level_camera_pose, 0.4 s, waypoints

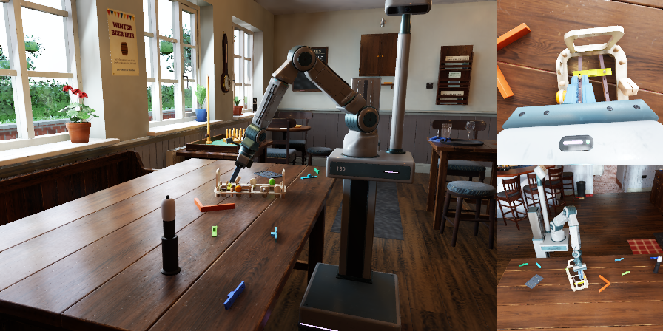R -67 372 1581, -44 90 3, 6 0 100, 6. Base. Camera 444, 0 19 98, 100 0 0
R483593645456590503506500600006 B500500500

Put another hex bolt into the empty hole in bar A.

R481596645456590502505500600006
